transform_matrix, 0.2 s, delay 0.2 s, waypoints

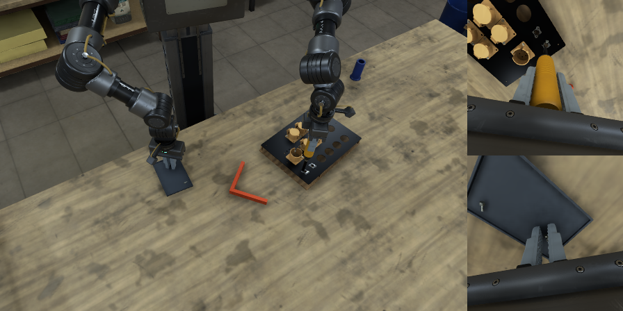R 490 -212 15, 0 0 -100, -50 -87 0, 10. L 667 215 193, 0 0 -100, 91 -43 0, 30. Base. Camera 1242 -256 1047, -56 21 -80, 31 95 3
right matrix: 0.868 -0.497 -0.001 0.490 -0.497 -0.868 0.002 -0.212 -0.002 -0.001 -1.000 0.015; gripper: 0.010
left matrix: 0.425 0.905 -0.001 0.667 0.905 -0.425 -0.002 0.215 -0.002 -0.001 -1.000 0.193; gripper: 0.030
base: 0.000 0.000 0.000

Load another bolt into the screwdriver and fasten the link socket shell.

right matrix: 0.866 -0.500 0.004 0.488 -0.500 -0.866 0.004 -0.212 0.001 -0.005 -1.000 0.021
left matrix: 0.418 0.908 -0.001 0.667 0.908 -0.418 -0.001 0.215 -0.001 -0.001 -1.000 0.191; gripper: 0.000
